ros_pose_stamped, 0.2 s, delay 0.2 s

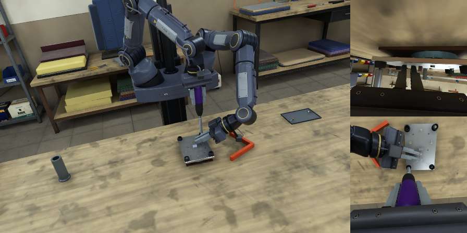R 479 9 200, 0 0 -100, 0 -100 0, 32. L 529 -19 44, -30 -81 -50, 94 -35 0, 8. Base. Camera 1398 -246 688, -85 14 -50, 23 97 -12
right_pose: {position: {x: 0.4787, y: 0.0094, z: 0.1996}, orientation: {x: -1.000, y: 0.000, z: -0.002, w: 0.000}}
right_gripper: {position: 0.0318}
left_pose: {position: {x: 0.5292, y: -0.0194, z: 0.0435}, orientation: {x: 0.709, y: 0.496, z: -0.412, w: 0.285}}
left_gripper: {position: 0.0083}
base: {forward: 0.0000, left: 0.0000, turn_left: 0.000}

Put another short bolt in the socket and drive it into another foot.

right_pose: {position: {x: 0.4781, y: 0.0097, z: 0.1950}, orientation: {x: -1.000, y: -0.001, z: -0.003, w: 0.002}}
right_gripper: {position: 0.0000}
left_gripper: {position: 0.0091}
base: {forward: 0.0001, left: 0.0000, turn_left: 0.000}
